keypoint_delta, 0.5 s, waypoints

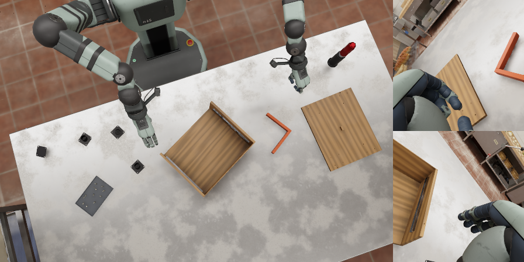R -168 1138 176, 0 100 0, 32 0 -95, 81, tips 13 -10 103, 18 89 104, 3 89 105, -11 90 102. L 387 1235 372, 1 100 -2, -52 2 86, 4, tips 14 -25 89, 16 -46 86, 5 -37 60, -8 -34 54. Base. Camera 1418, 0 99 15, 100 0 0

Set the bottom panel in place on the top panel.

R500500500 L616559513496501506513499491t501505502i498488506m500500502r500500502
